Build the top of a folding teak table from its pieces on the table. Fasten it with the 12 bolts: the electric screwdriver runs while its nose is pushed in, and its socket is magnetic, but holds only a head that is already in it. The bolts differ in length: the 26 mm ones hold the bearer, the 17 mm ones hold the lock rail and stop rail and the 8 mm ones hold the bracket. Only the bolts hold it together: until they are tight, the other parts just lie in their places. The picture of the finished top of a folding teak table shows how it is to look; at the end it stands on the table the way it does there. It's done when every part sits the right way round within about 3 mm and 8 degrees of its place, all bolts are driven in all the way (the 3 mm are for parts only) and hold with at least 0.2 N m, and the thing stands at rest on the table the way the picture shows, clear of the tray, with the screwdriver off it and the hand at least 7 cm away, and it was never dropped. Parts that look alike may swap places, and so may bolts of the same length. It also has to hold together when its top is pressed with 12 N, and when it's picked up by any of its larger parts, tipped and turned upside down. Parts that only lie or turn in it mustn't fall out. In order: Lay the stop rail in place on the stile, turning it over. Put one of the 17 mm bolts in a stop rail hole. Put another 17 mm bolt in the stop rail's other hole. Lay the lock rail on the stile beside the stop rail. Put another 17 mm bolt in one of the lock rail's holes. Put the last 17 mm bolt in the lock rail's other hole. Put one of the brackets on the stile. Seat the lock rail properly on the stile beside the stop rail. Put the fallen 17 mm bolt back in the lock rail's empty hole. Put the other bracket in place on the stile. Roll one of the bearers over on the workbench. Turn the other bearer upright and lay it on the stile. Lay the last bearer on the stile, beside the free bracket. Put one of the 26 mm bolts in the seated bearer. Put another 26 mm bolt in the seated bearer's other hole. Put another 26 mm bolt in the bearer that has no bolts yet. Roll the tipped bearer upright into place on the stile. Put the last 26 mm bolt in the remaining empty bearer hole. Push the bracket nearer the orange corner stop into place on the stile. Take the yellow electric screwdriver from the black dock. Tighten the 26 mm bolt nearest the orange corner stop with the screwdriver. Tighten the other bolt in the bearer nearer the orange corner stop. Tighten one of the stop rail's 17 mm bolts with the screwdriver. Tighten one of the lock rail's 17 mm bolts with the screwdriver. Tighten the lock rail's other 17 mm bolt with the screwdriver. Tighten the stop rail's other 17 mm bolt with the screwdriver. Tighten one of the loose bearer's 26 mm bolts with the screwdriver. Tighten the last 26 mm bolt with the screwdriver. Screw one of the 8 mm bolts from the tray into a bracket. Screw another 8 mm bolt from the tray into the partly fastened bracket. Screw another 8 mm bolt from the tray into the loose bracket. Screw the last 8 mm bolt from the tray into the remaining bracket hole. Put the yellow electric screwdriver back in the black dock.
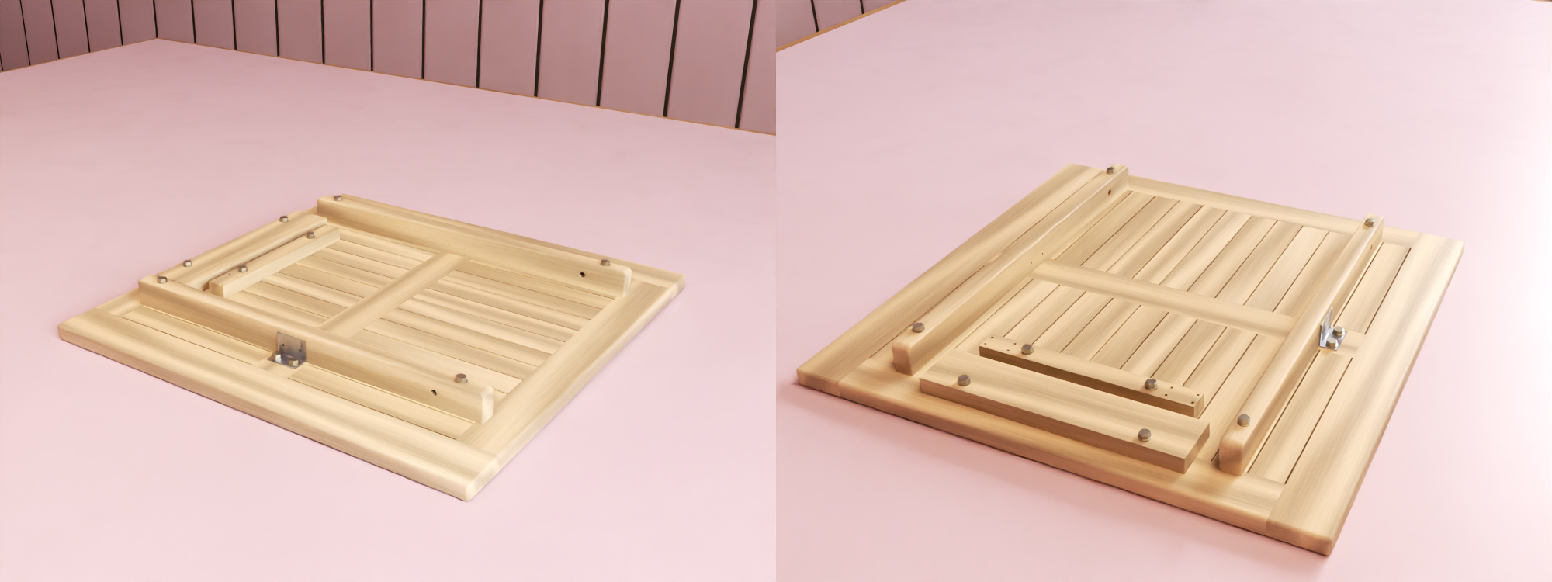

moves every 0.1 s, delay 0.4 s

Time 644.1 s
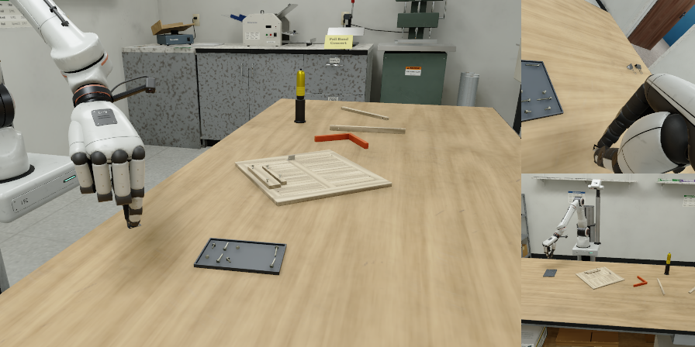C520 R441580420505600492547491412000t521558676i523576678m509564589r486561579l469560572e348465501

B543497500
B531498500
B516499500
hold
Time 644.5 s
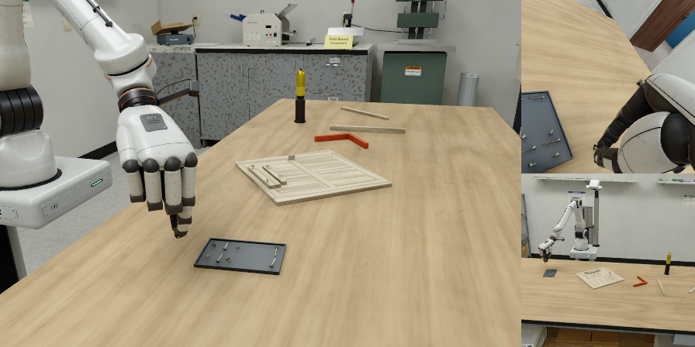C520 R465580410504600492547491412000t521558676i523576678m509564589r486561579l469560572e370465493

hold
hold
hold
hold
